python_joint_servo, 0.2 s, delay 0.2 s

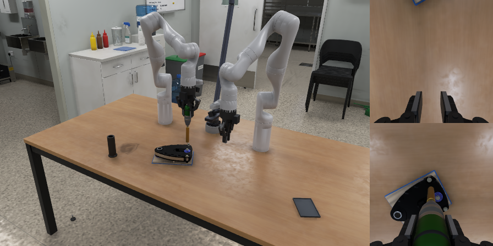R joints 22 29 -46 89 22 71 108, 340 23 248, 1 0 -100, 0 100 0, 35. L joints -31 19 -54 116 19 54 57, 380 260 191, 0 0 -100, -100 0 0, 24. Camera 1561 783 844, -77 -49 -42, -54 84 0
right.servo_j([0.385, 0.508, -0.799, 1.554, 0.382, 1.239, 1.893])
right.gripper.move(0.035)
left.servo_j([-0.538, 0.339, -0.943, 2.031, 0.338, 0.935, 0.990])
left.gripper.move(0.024)

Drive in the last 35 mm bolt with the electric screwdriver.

right.servo_j([0.381, 0.500, -0.800, 1.609, 0.383, 1.195, 1.876])
right.gripper.move(0.000)
left.servo_j([-0.537, 0.339, -0.943, 2.030, 0.337, 0.936, 0.990])
